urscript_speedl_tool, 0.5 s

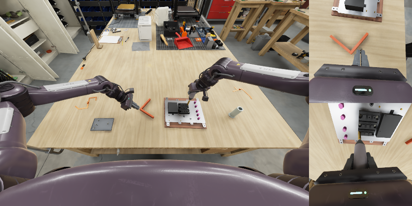R 261 540 464, -5 93 37, -99 0 -13, 36. L -120 609 386, 56 83 0, 0 0 -100, 3. Base. Head 0 55. Camera 713, 0 82 57, 100 0 0

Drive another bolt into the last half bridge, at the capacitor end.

speedl(in_tool([-0.012, 0.000, -0.022, 0.00, 0.00, 0.00]), a=5) # right
rq_move(255) # right
speedl(in_tool([0.000, -0.001, 0.001, 0.00, 0.00, 0.00]), a=5) # left
rq_move(255) # left
set_base([0.000, 0.000, 0.000])
set_head([0.00, 0.00])
